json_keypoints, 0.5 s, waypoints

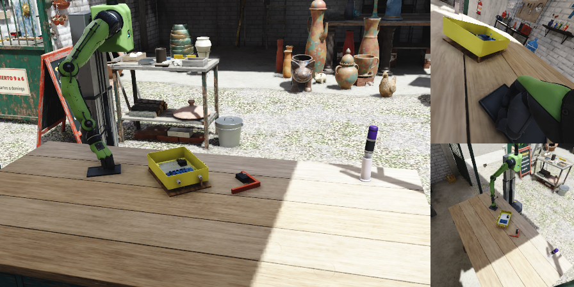R 192 -614 758, 13 8 -99, 67 -74 3, 2, tips 18 35 105, 18 60 108, 6 44 74, -10 41 66. Base. Camera 956 -2353 1590, -15 92 -37, 99 15 -3
{"arm": {"points": [176.2, -623.7, 876.4, 184.7, -605.8, 757.5, 199.4, -621.9, 758.2], "thumb": [17.6, 35.1, 105.3], "index": [18.2, 59.9, 107.6], "middle": [5.9, 43.9, 73.8], "ring": [-10.0, 40.6, 66.4]}, "base": [0.0, 0.0, 0.000]}

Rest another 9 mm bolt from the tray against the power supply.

{"arm": {"points": [175.4, -624.5, 874.5, 184.7, -606.7, 755.7, 198.5, -621.8, 756.3], "thumb": [18.2, 41.8, 104.0], "index": [19.2, 52.9, 105.2], "middle": [6.0, 43.8, 68.4], "ring": [-10.0, 40.6, 61.1]}, "base": [-0.1, 0.0, 0.001]}
